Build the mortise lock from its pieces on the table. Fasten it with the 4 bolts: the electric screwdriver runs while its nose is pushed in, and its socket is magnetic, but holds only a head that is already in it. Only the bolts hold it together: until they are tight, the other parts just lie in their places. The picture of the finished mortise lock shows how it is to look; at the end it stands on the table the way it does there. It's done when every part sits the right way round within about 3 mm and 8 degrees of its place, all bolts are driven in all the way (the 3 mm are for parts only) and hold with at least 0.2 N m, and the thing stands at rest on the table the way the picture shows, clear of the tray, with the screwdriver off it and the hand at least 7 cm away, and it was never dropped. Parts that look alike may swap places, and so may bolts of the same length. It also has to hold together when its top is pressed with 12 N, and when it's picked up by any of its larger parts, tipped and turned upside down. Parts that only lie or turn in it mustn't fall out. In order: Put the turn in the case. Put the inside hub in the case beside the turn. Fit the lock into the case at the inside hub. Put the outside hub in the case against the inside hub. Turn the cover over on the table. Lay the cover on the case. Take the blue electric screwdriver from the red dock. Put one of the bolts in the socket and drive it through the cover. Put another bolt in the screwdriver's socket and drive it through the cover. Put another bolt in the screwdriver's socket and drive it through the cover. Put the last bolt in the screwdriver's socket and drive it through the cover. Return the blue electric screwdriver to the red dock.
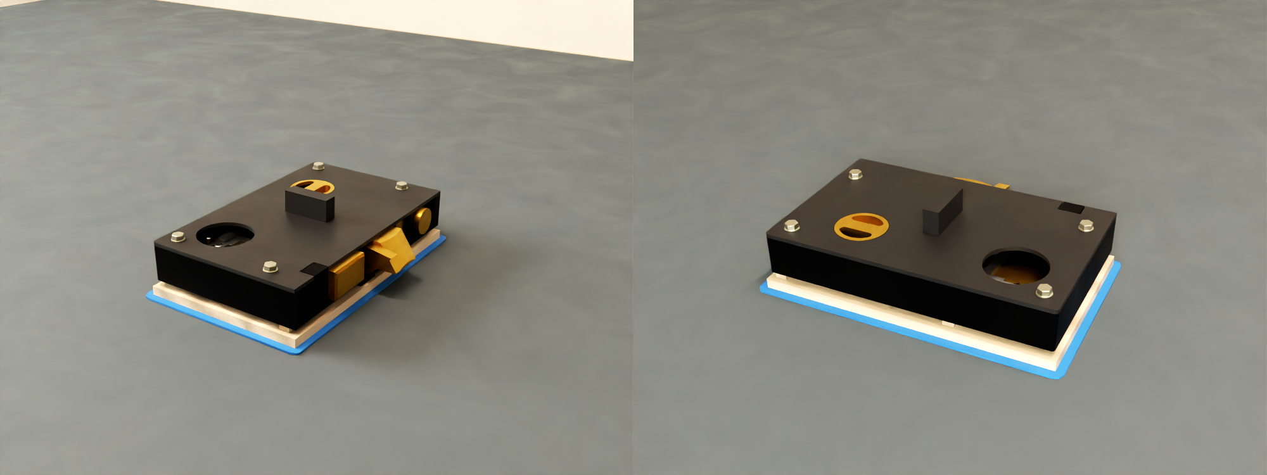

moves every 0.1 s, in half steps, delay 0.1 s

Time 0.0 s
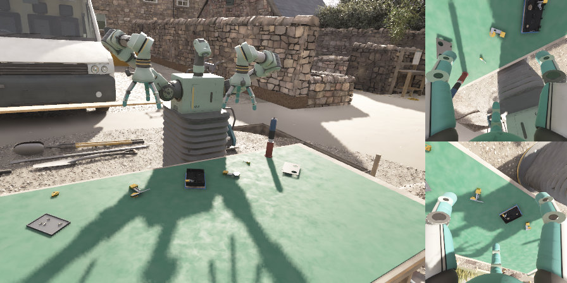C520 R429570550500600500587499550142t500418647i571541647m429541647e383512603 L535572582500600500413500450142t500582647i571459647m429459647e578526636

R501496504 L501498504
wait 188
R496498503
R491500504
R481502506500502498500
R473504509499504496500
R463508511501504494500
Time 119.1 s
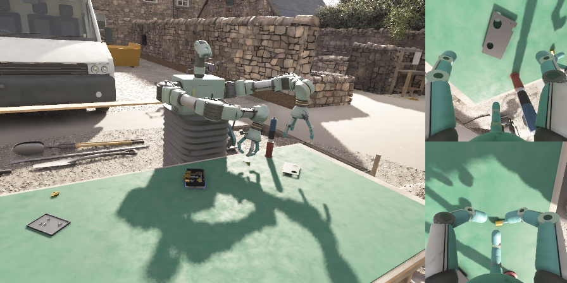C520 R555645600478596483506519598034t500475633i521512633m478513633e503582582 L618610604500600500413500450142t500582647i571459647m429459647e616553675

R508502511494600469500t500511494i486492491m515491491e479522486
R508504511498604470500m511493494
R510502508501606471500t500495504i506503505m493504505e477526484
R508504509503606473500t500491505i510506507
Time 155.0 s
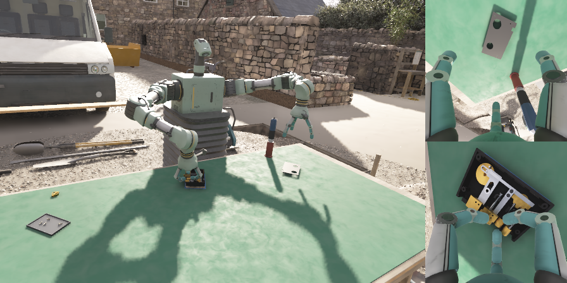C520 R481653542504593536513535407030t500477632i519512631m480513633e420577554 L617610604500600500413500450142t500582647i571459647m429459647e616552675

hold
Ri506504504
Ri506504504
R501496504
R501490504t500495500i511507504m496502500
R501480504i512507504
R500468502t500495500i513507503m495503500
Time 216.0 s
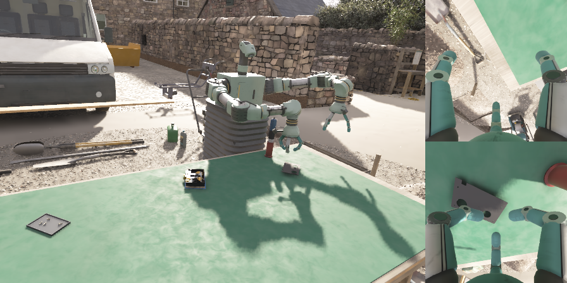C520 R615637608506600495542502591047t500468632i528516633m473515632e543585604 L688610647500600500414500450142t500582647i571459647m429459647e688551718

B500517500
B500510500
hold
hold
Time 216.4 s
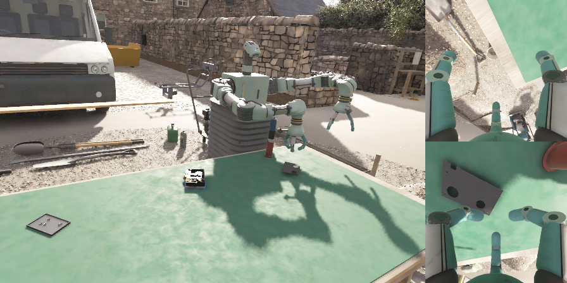C520 R621637611506600495542502591047t500468632i528516633m473515632e547585606 L693610650500600500414500450142t500582647i571459647m429459647e692551721

hold
hold
hold
hold
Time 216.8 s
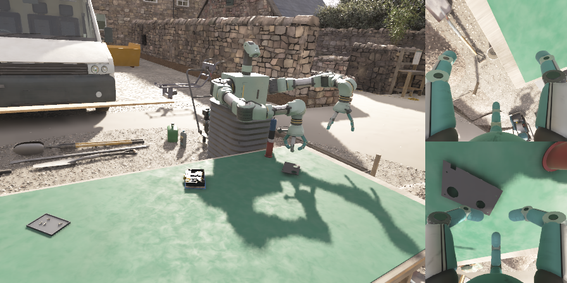C520 R620637610506600495542502591047t500468632i528516633m473515632e547585606 L693610650500600500413500450142t500582647i571459647m429459647e692551721

hold
hold
hold
hold
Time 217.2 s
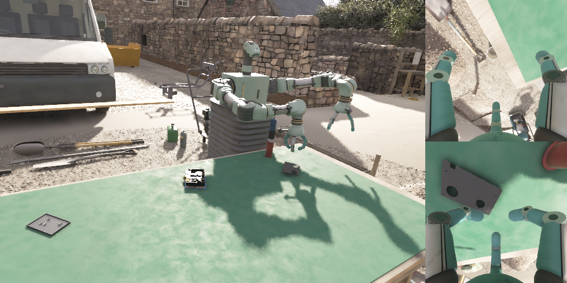C520 R621637611506600495542502591047t500468632i528516633m473515632e547585606 L693610650500600500414500450142t500582647i571459647m429459647e692551721

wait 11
R498498498t500498503i504502505m495503506
R500500490500506500500t500495507i506503507m494504508
R502504477502514502500t500497504i503502504m497502504
R507510452505530503500t500491510i508505510m492505509
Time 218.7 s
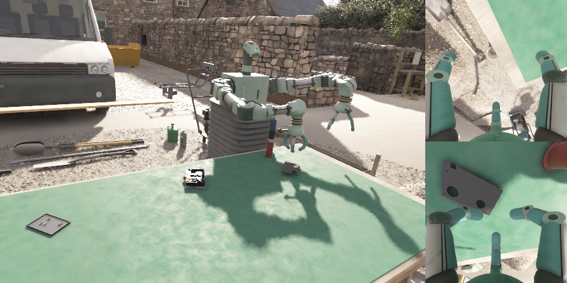C520 R621638610506600495543502590057t500465637i532518638m468519638e548585606 L693610650500600500414500450142t500582647i571459647m429459647e692551721

R513516428507544503500t500491509
R518520409507554503500
R518520409507554505500
R513516426505542505500
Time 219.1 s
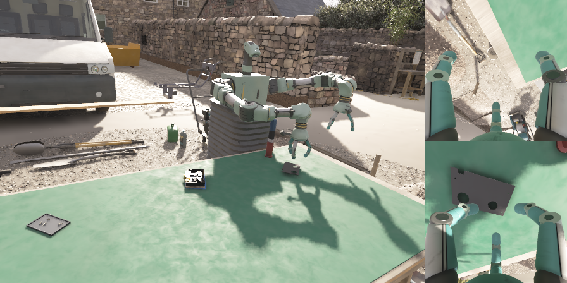C520 R624641597502600498565500576074t500456647i539523647m461523646e553585609 L693610650500600500414500450142t500582647i571459647m429459647e692551721

R507510452503530504500t500499500
R502504477
hold
R496496499
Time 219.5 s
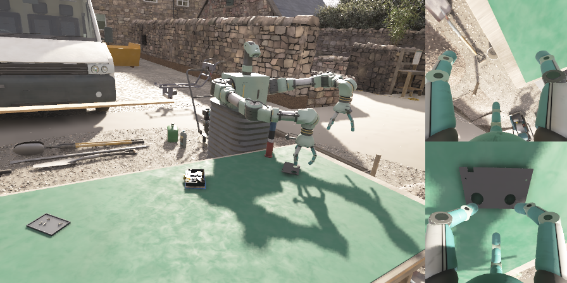C520 R625643589500600501577500564075t500455647i539523647m461523646e558585612 L693610650500600500413500450142t500582647i571459647m429459647e692551721

hold
hold
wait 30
R496502501
R496508501
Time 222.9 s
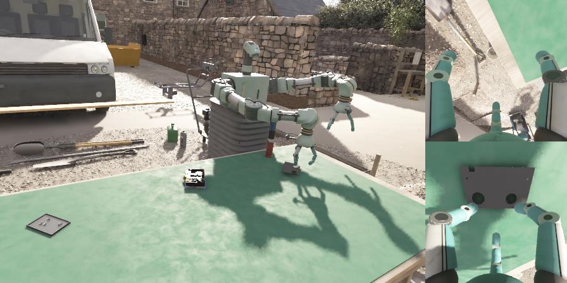C520 R625643589500600500577500564075t500455647i539523647m461523646e558585611 L693610650500600500414500450142t500582647i571459647m429459647e692551721

R496520499498502498500
R496532499
R493540497
R493538497498502500500
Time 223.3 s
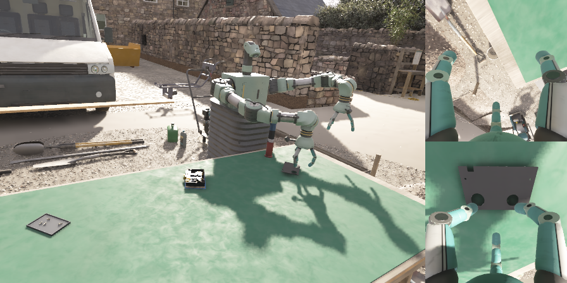C520 R625647588501600499578500563075t500455647i539523647m461523646e558588612 L693610650500600500414500450142t500582647i571459647m429459647e692551721

R496534501
R498528502
R496522503500498498500
R492516501500494498500
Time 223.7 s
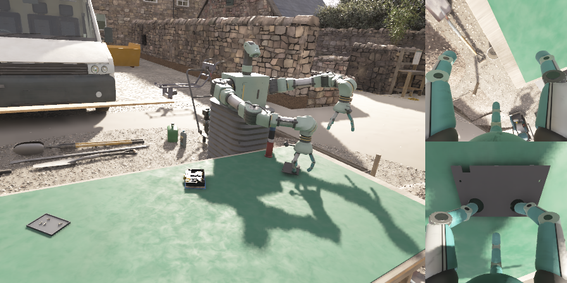C520 R625654588500600499578501562075t500455647i539523647m461523646e558592613 L693610650500600500414500450142t500582647i571459647m429459647e692551721

R484510501500480498500
R472504501500460500500
R459500500500438500500
R449500497500424500500i502499500
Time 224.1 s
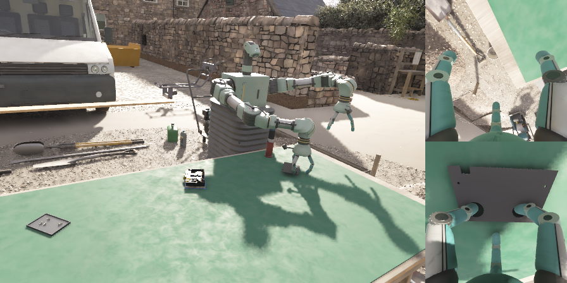C520 R623656588501600499568500573073t500456646i537524647m461523646e554592611 L693610650500600500414500450142t500582647i571459647m429459647e692551721

R442498497500416500500t500498500
R438498497500414500500i503499500
R436498498500416500500t500497500i504499500
R436498498500420500500e441498479
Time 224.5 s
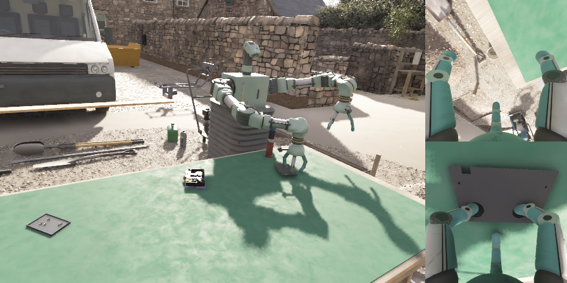C520 R613656587501600499525500597073t500456646i538523647m461523646e543591605 L693610650500600500414500450142t500582647i571459647m429459647e692551721

R436498498500424500500
R436498496500426500500i504500500
R434498496500426500500
R436498494500428500500t500498500i504501500
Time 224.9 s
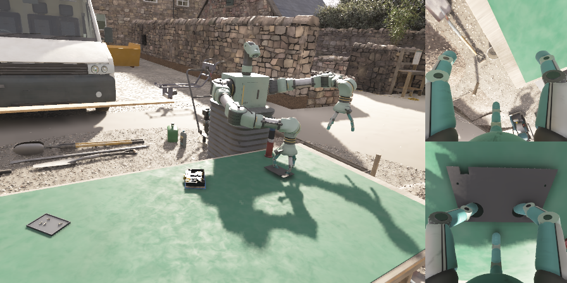C520 R603656587502600500479501598074t500455646i539521646m461523646e532590602 L693610650500600500414500450142t500582647i571459647m429459647e692552721

R435498492500430500500
R437498489502434500500i503502500
R437498487502438500500
R436498486500440500500
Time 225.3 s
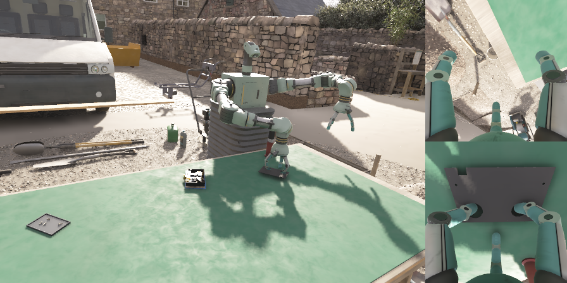C520 R592656585502600500441501581075t500454646i540522646m461523646e521587600 L693610650500600500414500450142t500582647i571459647m429459647e692552721

R436498486500440500500t500499501i503502500
R436498486500440500500
R442498486500446500500
R451496489500454500500
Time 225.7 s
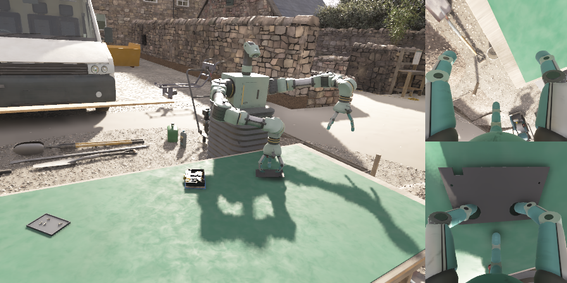C520 R582656582502600501416501554076t500453647i540522646m461523646e512584599 L693610650500600500414500450142t500582647i571459647m429459647e692552721

R464490493500466500500i502503501
R477482498500480500500t500501500
R490470500500490500500i500502501
R496458501t500501499i499501500m501499500
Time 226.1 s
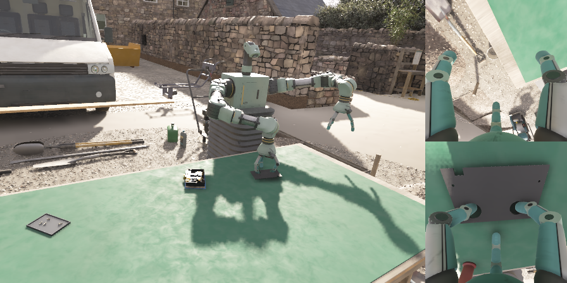C520 R576654581502600501407501537077t500454647i542524647m461523646e508582599 L693610650500600500414500450142t500582647i571459647m429459647e692552721

R500454502i498499499m500500501
R500462502
R501476504
hold
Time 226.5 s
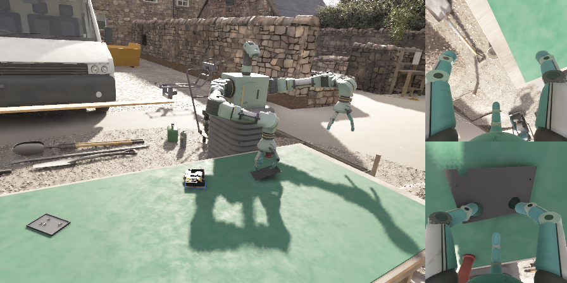C520 R576648581501600501407501536075t500455646i540523646m461523647e507578599 L693610650500600500414500450142t500582647i571459647m429459647e692552721

hold
Rm500500499
R498498500
hold
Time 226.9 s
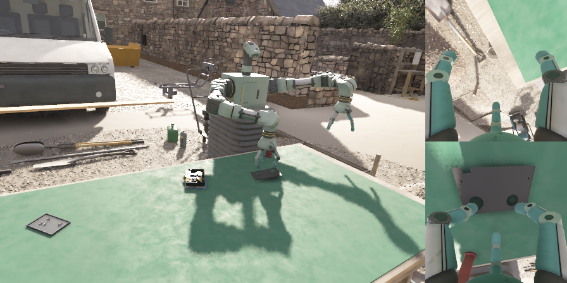C520 R576647581501600501407501536075t500454646i540523646m461523646e507578598 L693610650500600500414500450142t500582647i571459647m429459647e692552721

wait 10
R498494502
R498488502
R500478500500504500500t500502500i497498500m503498500
R502466500500510502500t500510499i488493498m512493498
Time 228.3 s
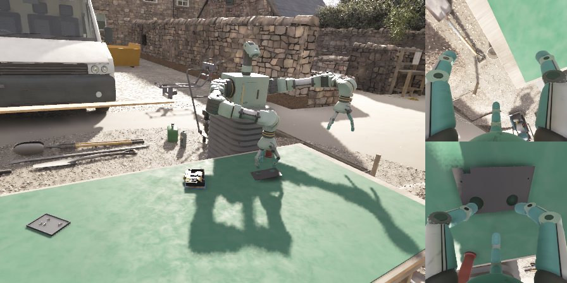C520 R576646581501600501407501536075t500454646i540523646m461523646e507577598 L693610650500600500414500450142t500582647i571459647m429459647e692552721

R507462497499524506500t500516497i480488495m520489495
R515466493498544513500t500522494i474485490m526485490
R522478490493566518500t500512496i485491494m515491494
R530490484490586522500t500509495i490494494m510494494
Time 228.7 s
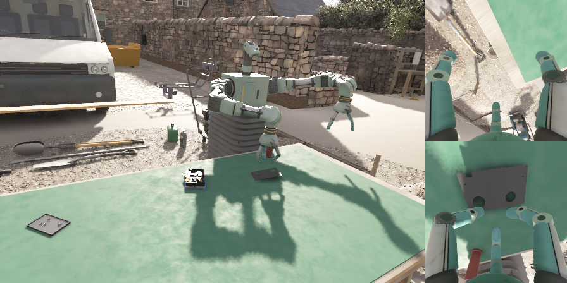C520 R578641580497600501415497552028t500474642i517510640m483510640e513573598 L693610650500600500414500450142t500582647i571459647m429459647e692552721

R536498483484598525500t500489499i514508495m486508495
R537502481480604526500t500488495i516509497m484509497
R539502482476606525500t500493494i512507497m488507497
R539502482472604524500
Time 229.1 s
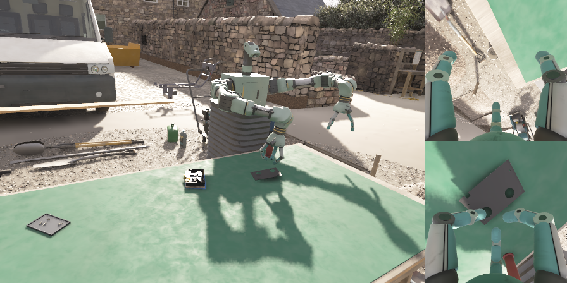C520 R583641576482598498458494591045t500467638i525515635m475515635e530573600 L693610650500600500414500450142t500582647i571459647m429459647e692552721

R537502483468598522500i500500498
R534502484467590520500m500500499
R526502487470572516500
R517502491478552512500t500501499
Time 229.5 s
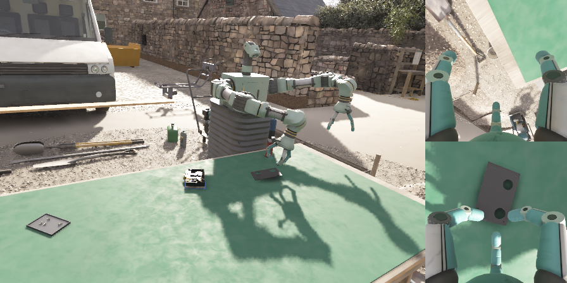C520 R590641573467594496515510598046t500468634i527515633m473515633e547574605 L693610650500600500414500450142t500582647i571459647m429459647e692552721

R507500497485530507500
R500498498493514503500
R498498500
hold
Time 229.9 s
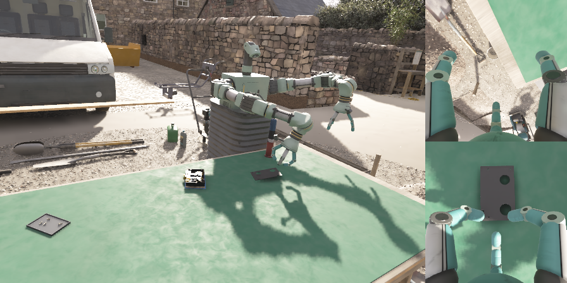C520 R592642572462592494533519592045t500469633i526515633m473515633e552575607 L693610650500600500414500450142t500582647i571459647m429459647e692551721

hold
hold
hold
hold
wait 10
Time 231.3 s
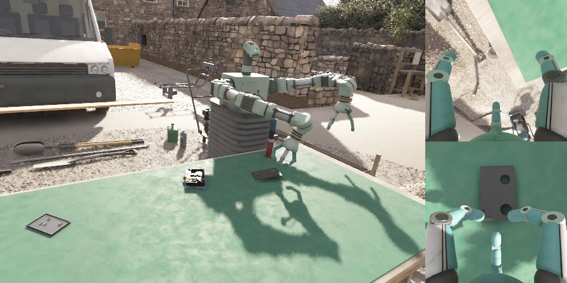C520 R592642572462592494533519593045t500469633i526515633m473515633e552575607 L693610650500600500414500450142t500582647i571459647m429459647e692551721

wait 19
R494502503
R494508503500498500500
R493520503
R493532503500496500500
R493542503
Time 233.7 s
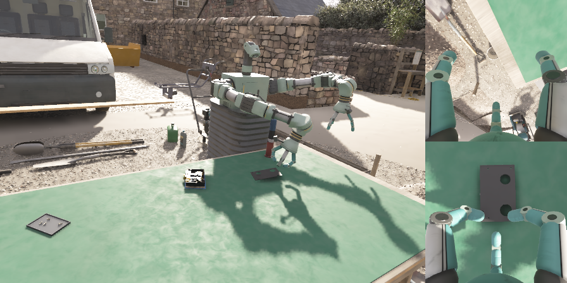C520 R591645572462592494532519593045t500469633i526515633m473515633e552577607 L693610650500600500414500450142t500582647i571459647m429459647e692551721

R494548503
R492544501
R490536502
R484524499
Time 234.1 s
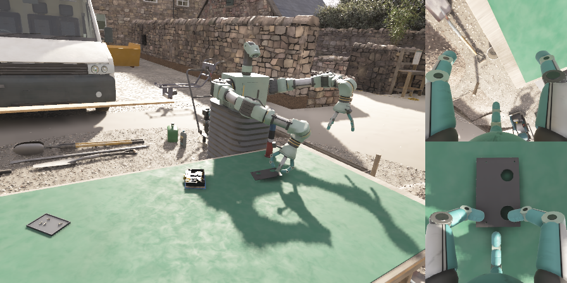C520 R591653572462592494531519593045t500469633i526515633m473515633e552582608 L693610650500600500414500450142t500582647i571459647m429459647e692552721

R477514498e485522497
R469508498
R463502497t500501500i498499500m502499500
R467492496500500502500t500503500i496498500m504497500
